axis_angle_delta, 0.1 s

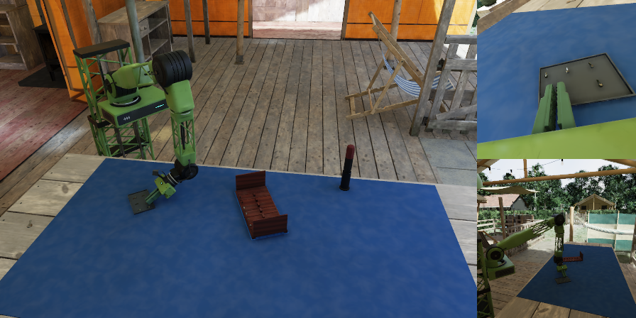R 653 -259 17, -22 -83 -51, -97 25 -1, 6. Base. Camera 1900 -779 1097, -63 54 -56, 67 74 -3

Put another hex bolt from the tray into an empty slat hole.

position: 2.1 1.1 2.2; rotation: 0.84 -0.17 -0.52 4.9; gripper: 0.0
base: 0.0 0.0 0.0
